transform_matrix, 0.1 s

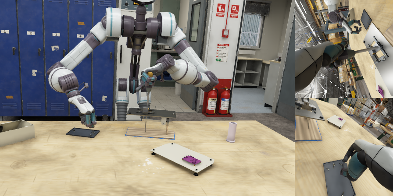R 669 -336 46, -6 11 -99, 85 52 0, 0, tips 24 46 133, 27 71 135, 9 55 93. L 674 -16 269, 91 3 -41, -6 99 -8, 0, tips 84 -118 98, 31 -41 85, 7 -41 73. Base. Camera 1966 -312 532, -95 20 -24, 19 98 6
right matrix: -0.516 0.854 -0.064 0.669 0.847 0.520 0.110 -0.336 0.127 0.003 -0.992 0.046; gripper: 0.000; thumb: 0.024 0.046 0.133; index: 0.027 0.071 0.135; middle: 0.009 0.055 0.093
left matrix: -0.404 -0.064 0.912 0.674 -0.101 0.995 0.025 -0.016 -0.909 -0.082 -0.408 0.269; gripper: 0.000; thumb: 0.084 -0.118 0.098; index: 0.031 -0.041 0.085; middle: 0.007 -0.041 0.073
base: 0.000 0.000 0.000

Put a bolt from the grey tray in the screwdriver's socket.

right matrix: -0.517 0.854 -0.063 0.669 0.847 0.520 0.110 -0.336 0.127 0.003 -0.992 0.047; index: 0.027 0.070 0.135; middle: 0.009 0.055 0.092
left matrix: -0.409 -0.065 0.910 0.674 -0.101 0.995 0.025 -0.016 -0.907 -0.082 -0.413 0.269; thumb: 0.083 -0.118 0.098; index: 0.031 -0.042 0.080; middle: 0.008 -0.046 0.069
